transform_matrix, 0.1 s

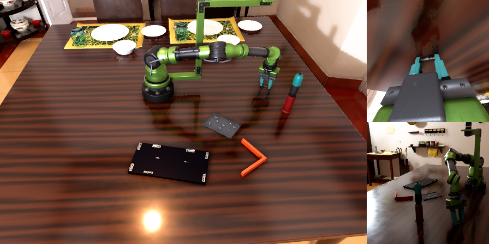R -2 591 15, -16 13 -98, -64 -77 0, 34. Camera 1111 41 865, -71 6 -70, 9 100 0
matrix: 0.752 -0.639 -0.160 -0.002 -0.625 -0.769 0.134 0.591 -0.209 -0.001 -0.978 0.015; gripper: 0.034

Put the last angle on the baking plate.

matrix: 0.752 -0.639 -0.160 -0.002 -0.625 -0.769 0.134 0.590 -0.208 -0.001 -0.978 0.017; gripper: 0.022
